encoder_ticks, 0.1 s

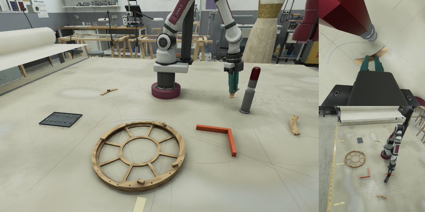R joints -75 23 127 -4 23 31, 89 345 87, 3 17 -98, 59 -80 -12, 17. Camera 882 136 418, -85 -17 -49, -19 98 -1
1196,2313,3488,2006,2313,2400,17

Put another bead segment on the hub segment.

1288,2264,3561,1978,2252,2419,0
